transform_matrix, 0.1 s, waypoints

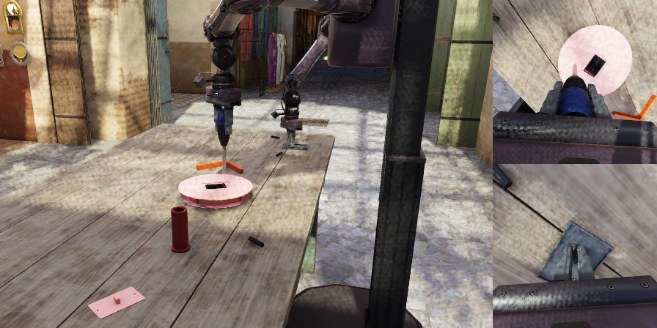R 331 -517 776, -1 0 -100, 71 -71 -1, 9. L 412 207 997, 0 0 -100, 82 -57 0, 37. Base. Camera 19 1380 1273, 25 -92 -30, -96 -27 1
right matrix: 0.707 0.708 -0.005 0.331 0.708 -0.707 0.002 -0.517 -0.002 -0.005 -1.000 0.776; gripper: 0.009
left matrix: 0.567 0.823 -0.001 0.412 0.823 -0.567 -0.003 0.207 -0.003 0.001 -1.000 0.997; gripper: 0.037
base: 0.000 0.000 0.000

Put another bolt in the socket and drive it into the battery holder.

right matrix: 0.708 0.706 -0.007 0.331 0.706 -0.708 0.001 -0.517 -0.004 -0.006 -1.000 0.774
left matrix: 0.567 0.823 -0.001 0.412 0.823 -0.567 -0.005 0.207 -0.004 0.002 -1.000 0.998; gripper: 0.000
base: 0.000 0.000 0.001
